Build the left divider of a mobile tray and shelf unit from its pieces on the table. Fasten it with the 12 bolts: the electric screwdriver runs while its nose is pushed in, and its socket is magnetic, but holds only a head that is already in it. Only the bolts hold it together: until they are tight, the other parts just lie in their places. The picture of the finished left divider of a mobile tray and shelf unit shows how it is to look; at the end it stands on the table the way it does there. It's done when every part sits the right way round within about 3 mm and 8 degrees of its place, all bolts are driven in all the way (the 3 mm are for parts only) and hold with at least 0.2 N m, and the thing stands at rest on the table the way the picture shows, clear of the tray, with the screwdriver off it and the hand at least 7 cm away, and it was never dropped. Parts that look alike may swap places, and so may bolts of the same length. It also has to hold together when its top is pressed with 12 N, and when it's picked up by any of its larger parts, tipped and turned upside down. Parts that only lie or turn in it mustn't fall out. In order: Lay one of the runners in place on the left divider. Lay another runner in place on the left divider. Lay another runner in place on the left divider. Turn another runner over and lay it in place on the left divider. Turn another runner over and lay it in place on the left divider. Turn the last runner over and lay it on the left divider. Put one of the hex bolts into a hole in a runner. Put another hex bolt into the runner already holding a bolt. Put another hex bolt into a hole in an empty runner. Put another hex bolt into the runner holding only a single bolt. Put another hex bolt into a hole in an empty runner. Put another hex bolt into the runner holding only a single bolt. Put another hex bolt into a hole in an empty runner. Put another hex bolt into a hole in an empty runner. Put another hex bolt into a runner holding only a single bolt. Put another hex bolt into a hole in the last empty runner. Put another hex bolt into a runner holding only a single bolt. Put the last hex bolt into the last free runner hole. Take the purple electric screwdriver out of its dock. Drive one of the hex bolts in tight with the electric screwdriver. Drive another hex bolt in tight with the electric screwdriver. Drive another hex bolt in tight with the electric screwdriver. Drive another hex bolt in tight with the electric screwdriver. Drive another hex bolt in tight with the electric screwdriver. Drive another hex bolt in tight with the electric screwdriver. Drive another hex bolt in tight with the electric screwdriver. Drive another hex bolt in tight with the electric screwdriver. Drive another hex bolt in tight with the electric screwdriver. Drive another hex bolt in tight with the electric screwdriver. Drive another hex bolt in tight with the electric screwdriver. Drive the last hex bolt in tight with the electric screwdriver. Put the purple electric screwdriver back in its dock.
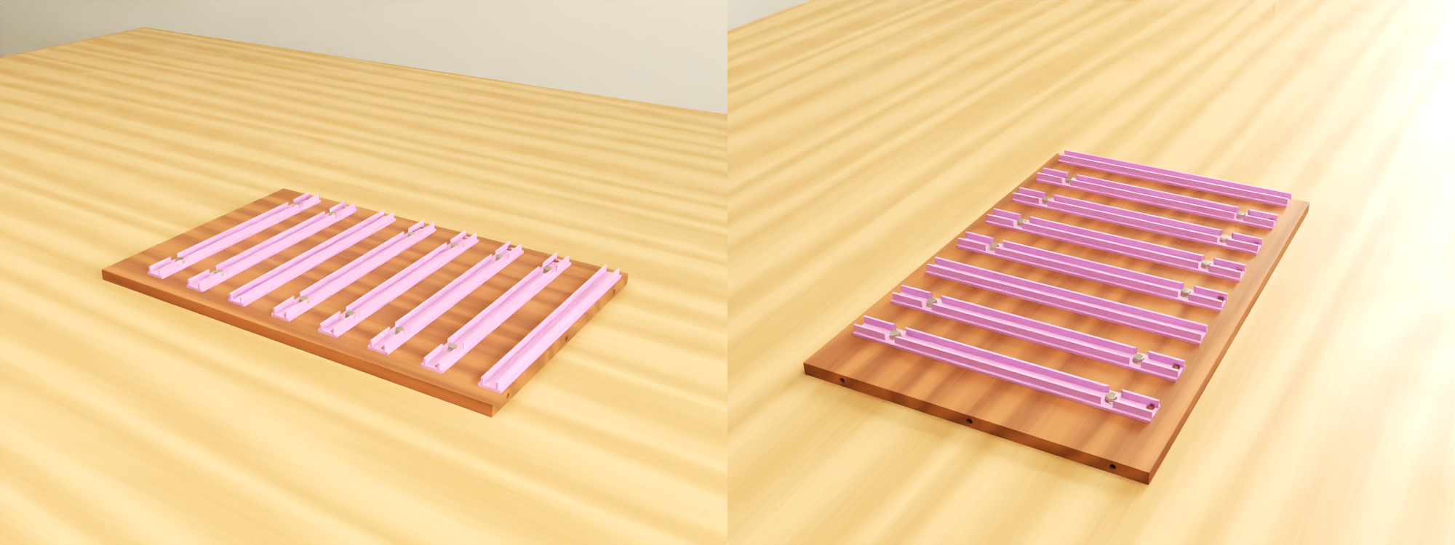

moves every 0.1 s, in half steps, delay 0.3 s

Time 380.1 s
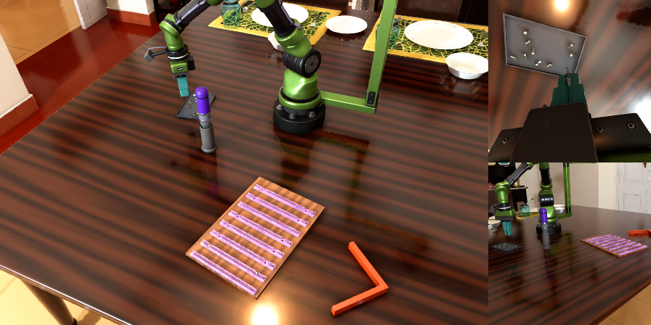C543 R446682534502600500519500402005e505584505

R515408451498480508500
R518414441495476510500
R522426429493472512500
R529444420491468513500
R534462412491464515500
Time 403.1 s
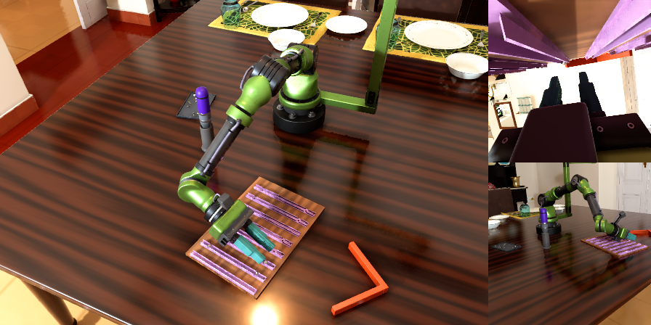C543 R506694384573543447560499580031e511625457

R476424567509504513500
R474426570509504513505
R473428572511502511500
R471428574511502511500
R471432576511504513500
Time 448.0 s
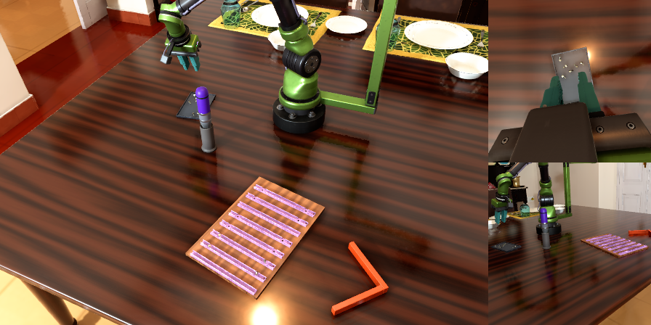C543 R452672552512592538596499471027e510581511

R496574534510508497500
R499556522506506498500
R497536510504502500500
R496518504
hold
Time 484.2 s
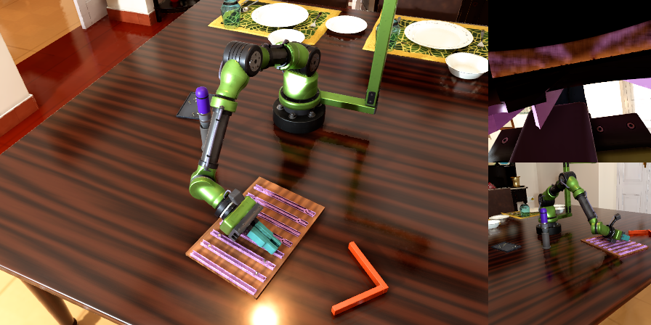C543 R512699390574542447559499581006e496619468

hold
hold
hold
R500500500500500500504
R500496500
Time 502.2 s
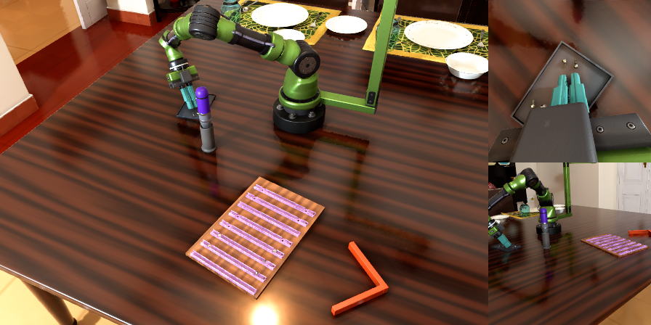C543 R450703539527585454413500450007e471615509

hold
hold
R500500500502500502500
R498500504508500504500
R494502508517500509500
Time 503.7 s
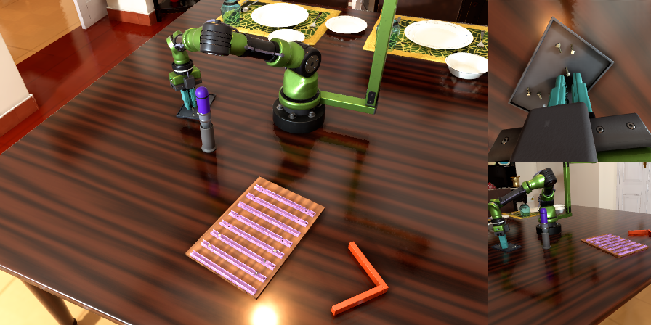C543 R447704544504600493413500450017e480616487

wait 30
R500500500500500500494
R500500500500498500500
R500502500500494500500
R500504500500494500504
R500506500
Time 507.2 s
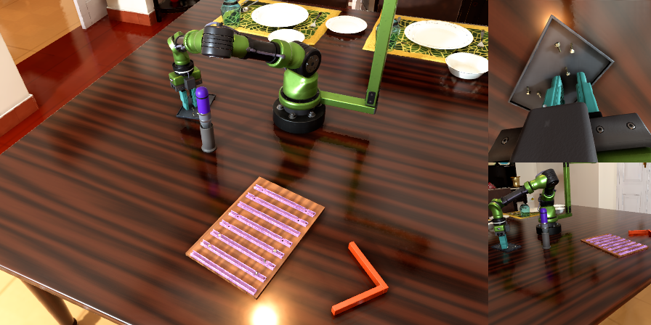C543 R447704544503600495413500450023e481617485

R500506500
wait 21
R500504500
R500500502500500500493
R500498502
hold
hold
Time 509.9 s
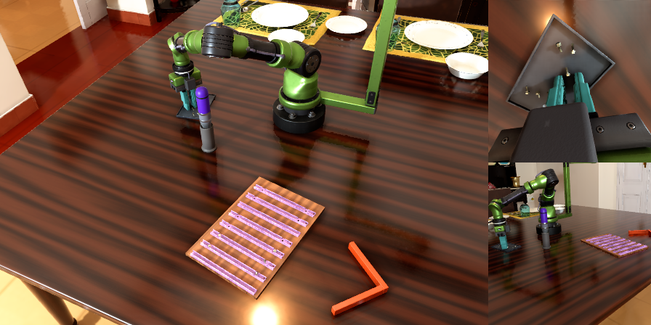C543 R447705544503600495415500447017e481617485

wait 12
R500500500500500500497
hold
hold
hold
hold
hold
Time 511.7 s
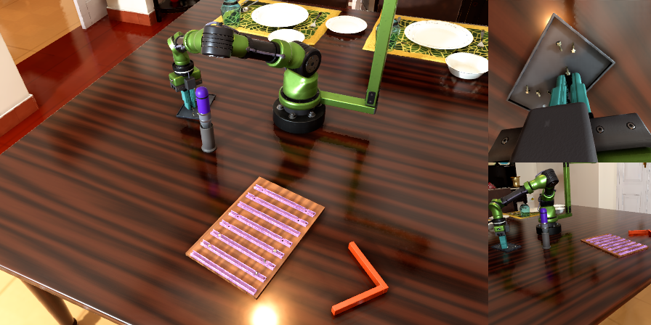C543 R447704545503600495415500447006e481616486

R500500500500500500509
hold
hold
hold
hold
R500500500500500500509
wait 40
R500500500500500500504
R500496498
R500488498500498500500
R500468494500494500500
R501448490502490502500
R501426484504486502500
R505410476506482504500
R506402468508478504500
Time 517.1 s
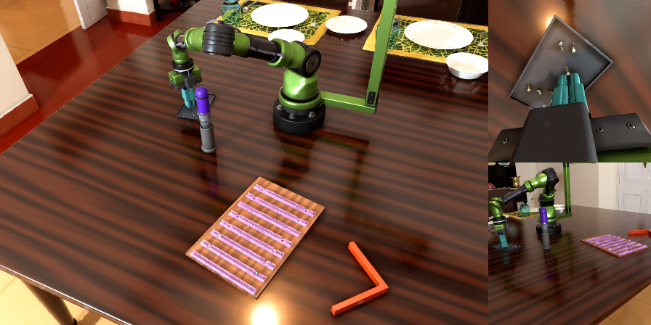C543 R447701544503600495416500446006e482614485

R506400464508474504500
R504400460508472506500
R505402456506470506500
R507402452507468508500
R509402446507464510500
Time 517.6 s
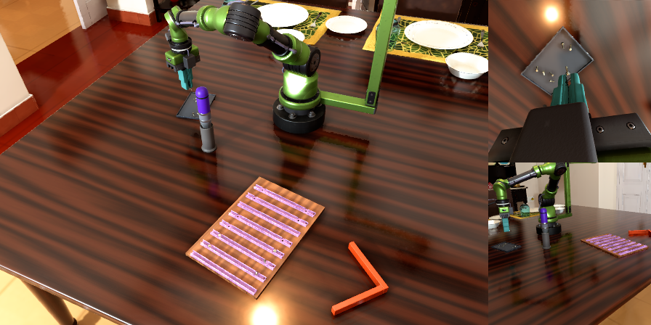C543 R448678537499600501427500432006e499601480

R510408435507456512500
R511418427509450515500
R515436415507442518500
R520454403505436522500
R522474397502430526500
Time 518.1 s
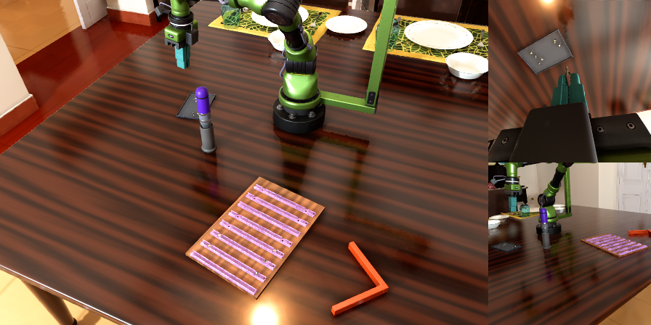C543 R450652524488599506453499412006e522591478

R523488395500428526500
R525496393496428526500
R527498393492426526500e573508515
R531498394488426525500e554518499
R533496396485426523500e537524486
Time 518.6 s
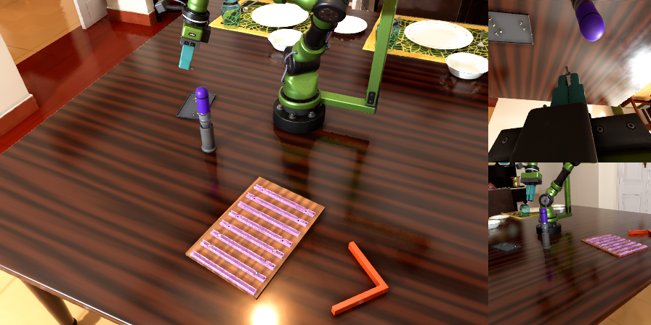C543 R456641499466594496511500401006e549591477

R535496396481426521500e519518487
R534498398479424519500e503510490
R536502400477424517500e484500493
R536506404475426512500e470484504
R536516408473428508500
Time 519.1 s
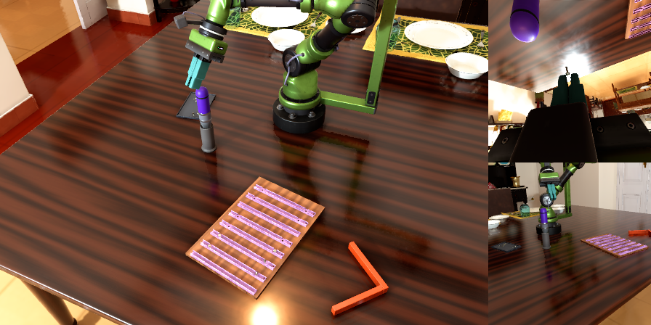C543 R464640471460582459571499429006e563595477

R534526412474428504500
R531540418474432500500e405452538
R529552424474436498500e394490495
R524566431476440497500e392516467
R522576439478446495500
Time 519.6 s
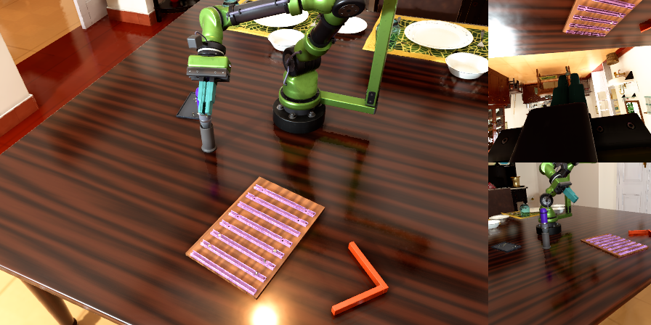C543 R474644445493566425599499490006e553588482

R519580447482450493500
R515580453485454491500
R513582453487456491500
R515586453487458491500
R497482512502510502500
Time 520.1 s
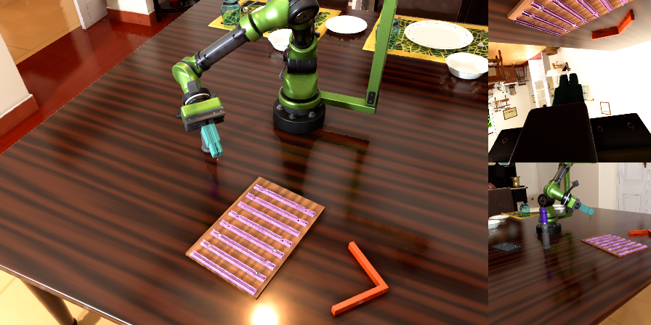C543 R480661428537549421591500542000e526593476

Re553448525
R493466518504516502500
hold
hold
R500500502
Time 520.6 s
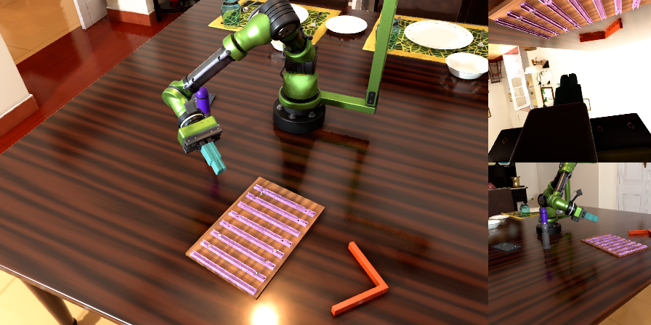C543 R482667424547545424585500553000e518597473

hold
hold
hold
hold
hold
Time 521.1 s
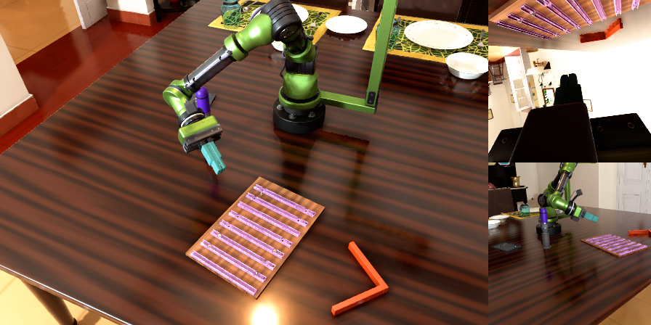C543 R482668424547545424585500553000e518598472

hold
hold
hold
hold
hold
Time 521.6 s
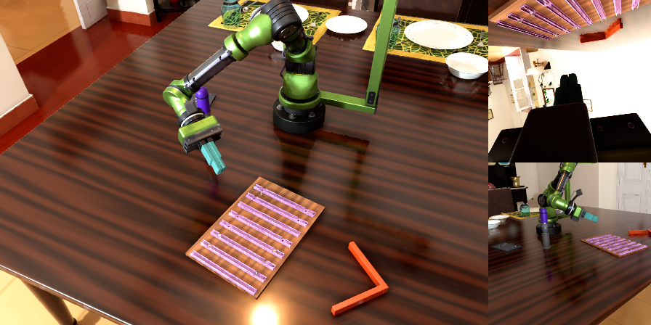C543 R482668424547545424585499553000e518598472

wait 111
R500500500500498500500
R502498502502494500500
R506496504504486502540
R512494507506474504500
R517494509508458506500
R523496511509442511500
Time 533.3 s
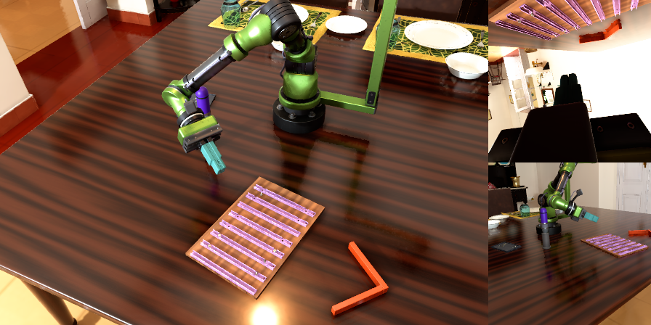C543 R482668424549546425584499554000e518598472

R527496514509432513500
R527496516509428515500
R527496516509428517500
R529498514507428518500
R531502516503428518500
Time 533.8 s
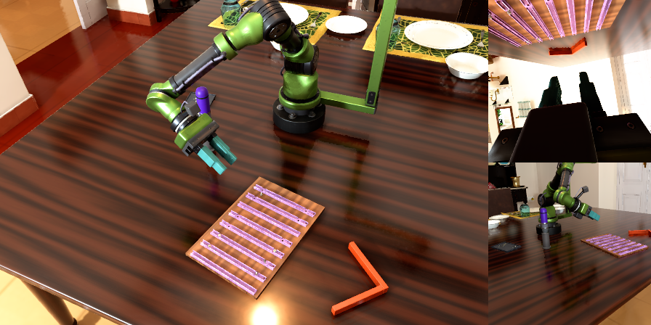C543 R487666427571554455554500584037e512599474

R531504518501426518500
R531512518499426518500e519504485
R531522518495428518500
R529540516493432516500
R527556514493438514500
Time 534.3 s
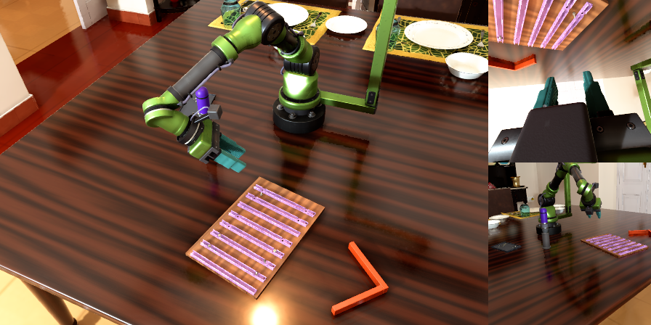C543 R495666431573568508490500600040e509601474

R523572511493446512500
R516584507493456510500
R510586503494466508500
R506578502496474506500
R506560504496482504500
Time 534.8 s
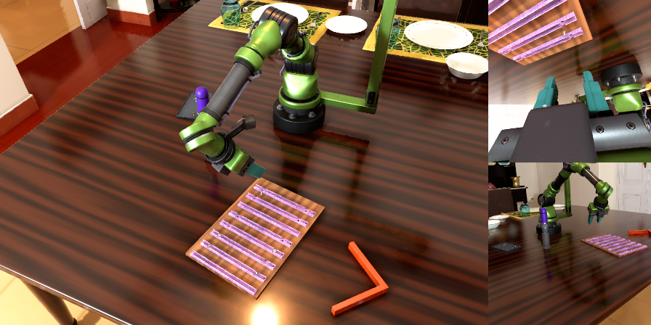C543 R502678435548578540436500577040e517602469

R506540504498488502500
R504522504498494502500
hold
hold
hold
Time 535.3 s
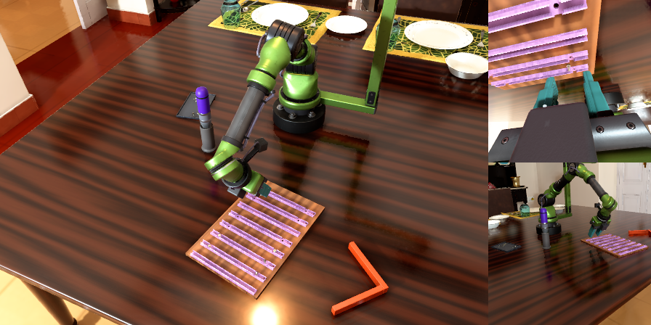C543 R504695436535581546421499561040e520607464

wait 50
R500500500500500500472
R502502502492500505500
R504504504481500513500
R505504508468500524500e545438543
R507504510458500531500
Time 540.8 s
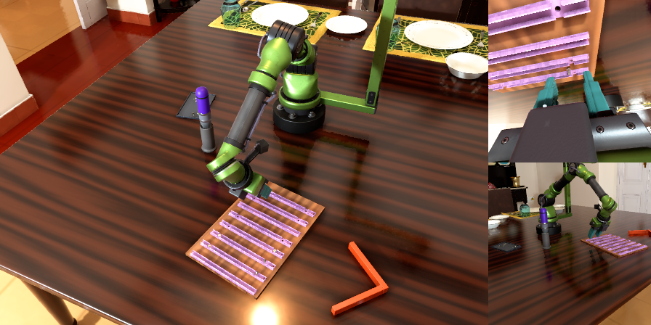C543 R504697436534582546420499560040e520607464

R507504510452500535500
R505504508454500535500
R504508506464498526500
R502514504479498517500
R500516502
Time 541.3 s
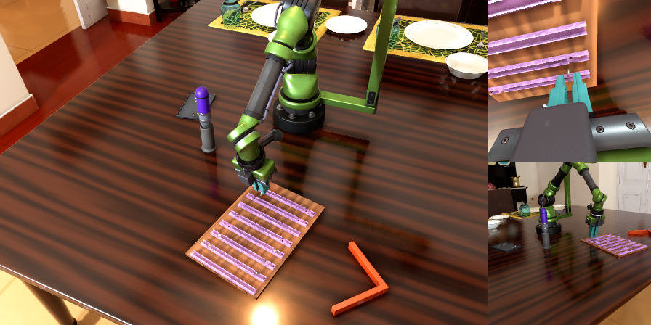C543 R506698438514597519420500560012e531591476

R500512502498500504500
R500508502
hold
hold
hold
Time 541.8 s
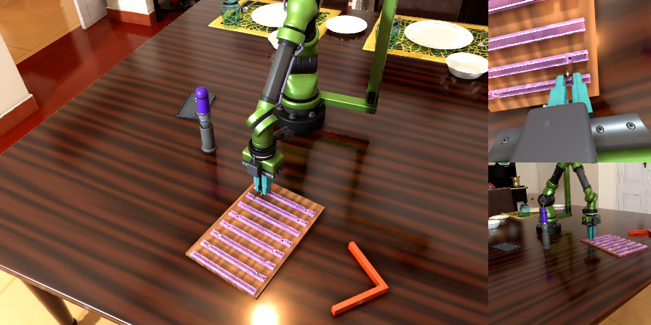C543 R506701440500600501420499559012e535586483

hold
R500500500500500500497
hold
hold
R500500500500500500508
hold
R500500500500500500497
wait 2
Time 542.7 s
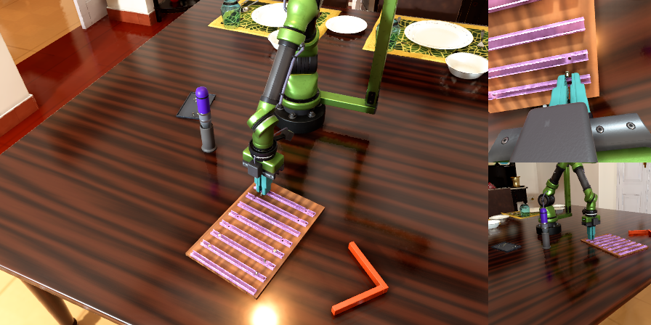C543 R506702440500600501420499560008e535586483

hold
hold
hold
hold
hold
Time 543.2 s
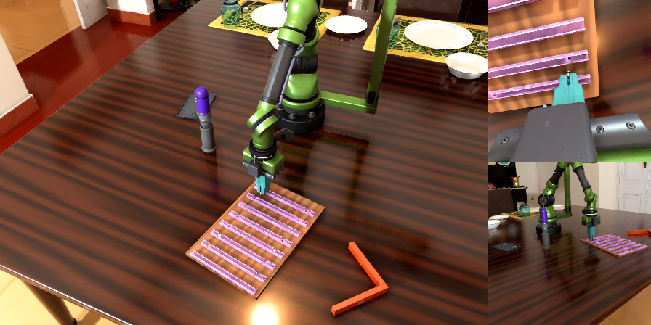C543 R506702440500600501420499560002e535586483

hold
R500500500500500500496
hold
hold
R500500500500500500508
hold
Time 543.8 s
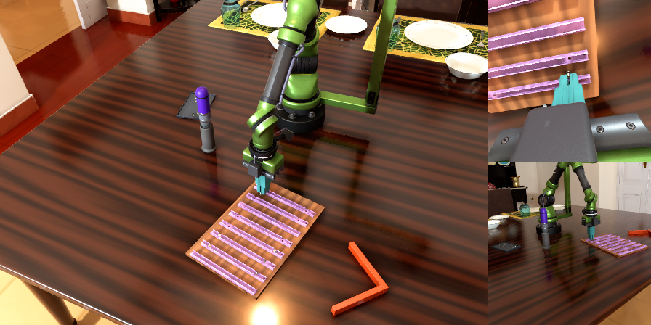C543 R506702440500600501420499560003e535586483

hold
hold
hold
R500498498500500500507
R500494498
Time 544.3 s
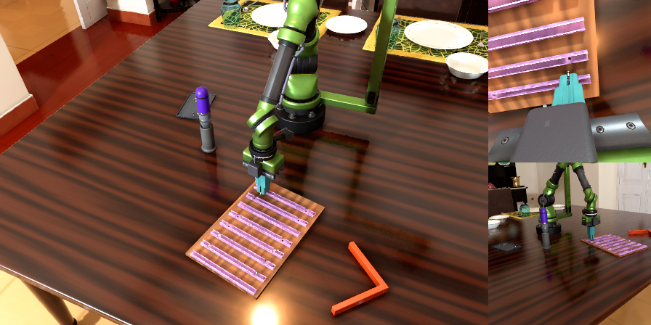C543 R506702440500600501420499560003e535586483

R496490500502500498500
R488486501506500494500
R476486506515500489500
R459490517525500480500
R444496525534500474500
R434500528540500470500
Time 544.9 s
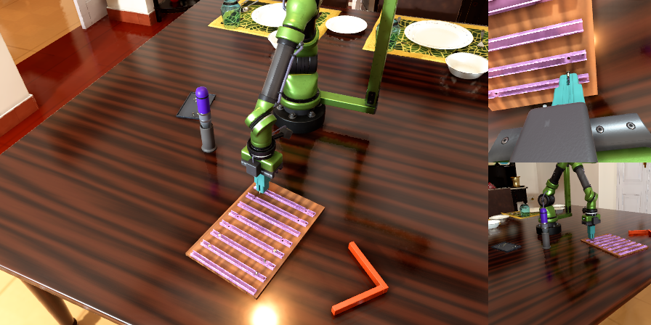C543 R505700440501600503420499560003e534586483

R430502528544500469500
R428498530546500467500
R432498528546500467500
R442502522544500467500
R459510513542500469500
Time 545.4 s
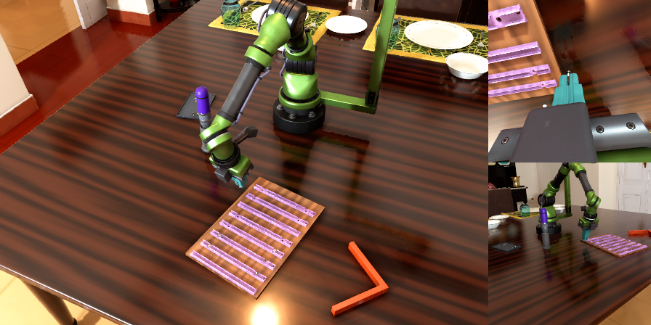C543 R490698445524591533419500559002e519599471

R476518504536500474500
R488520499525500482500
R496514498513500491500
R500506498506500496500
hold
